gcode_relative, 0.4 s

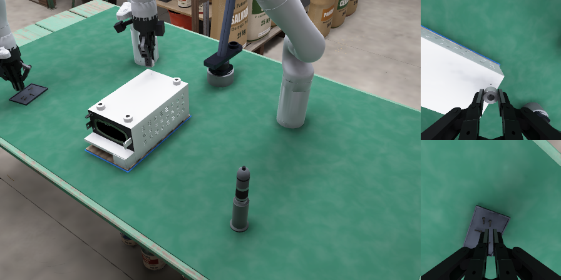R 521 -491 59, 0 0 -100, 56 -83 0, 7. L 277 -83 192, 0 0 -100, -86 -50 0, 24. Camera 1078 749 826, -61 -45 -65, -60 80 1

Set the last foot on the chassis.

T1 G91 G1 X0.0 Y0.0 Z0.0 A0.0 B0.0 C0.0 S8.5
T2 G91 G1 X0.0 Y0.2 Z-22.6 A0.0 B0.0 C0.0 S0.5
